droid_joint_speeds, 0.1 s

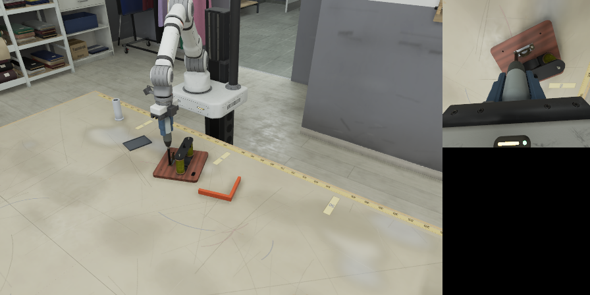R joints -28 35 86 0 59 -66, 586 284 185, 1 0 -100, -100 -8 -1, 34. Torso joints 455. Base. Camera 1359 1109 844, -67 -49 -55, -59 81 0

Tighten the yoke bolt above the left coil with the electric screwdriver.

[-0.01, -0.11, -0.13, 0.00, 0.24, 0.01, 1.00, 0.001, 0.000, 0.000, 0.00]
